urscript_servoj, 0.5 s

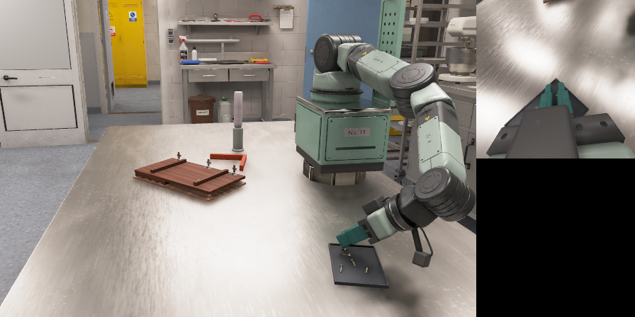R joints -102 97 -56 41 25 90 127, 162 474 35, 47 -60 -64, -79 -62 0, 12. Camera 513 1210 443, -16 -94 -29, -99 16 0
servoj([-1.7785, 1.6963, -0.9856, 0.7222, 0.4311, 1.5704, 2.2114])
rq_move(223)

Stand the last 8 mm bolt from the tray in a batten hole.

servoj([-1.7733, 1.7033, -0.9827, 0.7113, 0.4333, 1.5700, 2.2161])
